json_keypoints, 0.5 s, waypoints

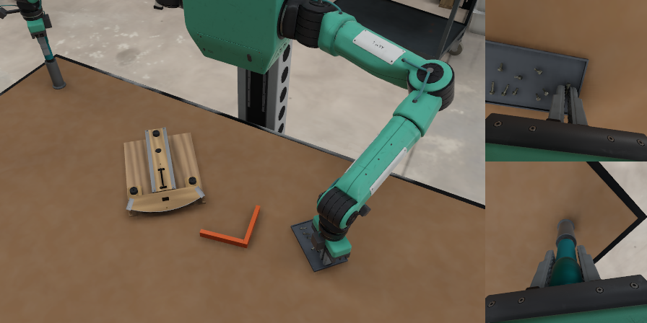R 345 -612 160, -1 0 -100, -64 -77 1, 34. L 578 522 15, 0 0 -100, 67 74 0, 6. Base. Camera 1224 630 1034, -60 -33 -73, -47 88 0
{"right": {"points": [345.9, -611.6, 279.6, 362.5, -591.3, 159.4, 327.6, -633.0, 159.8]}, "left": {"points": [578.4, 521.4, 135.3, 587.2, 531.6, 15.3, 569.6, 512.1, 15.3]}, "base": [0.0, 0.0, 0.000]}

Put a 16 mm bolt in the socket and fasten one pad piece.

{"right": {"points": [345.4, -613.1, 284.5, 351.5, -604.1, 164.6, 337.9, -620.3, 164.5]}, "left": {"points": [578.3, 521.2, 139.4, 586.1, 530.3, 19.4, 570.5, 513.0, 19.4]}, "base": [0.0, -0.4, 0.000]}
